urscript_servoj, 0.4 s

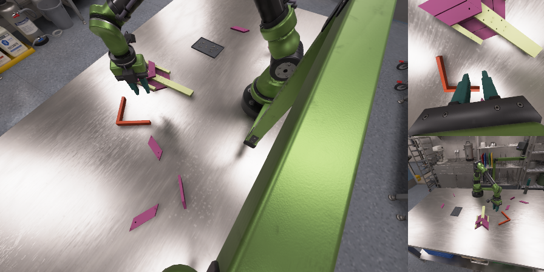R joints -17 35 22 89 -33 68 -109, 401 251 857, 1 0 -100, -73 -68 -1, 28. Camera 11 450 1282, 21 -34 -92, -85 -52 0
servoj([-0.2926, 0.6175, 0.3770, 1.5520, -0.5782, 1.1896, -1.9034])
rq_move(179)

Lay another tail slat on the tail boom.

servoj([-0.4722, 0.5843, 0.4098, 1.6003, -0.5856, 1.1900, -1.6907])
rq_move(152)
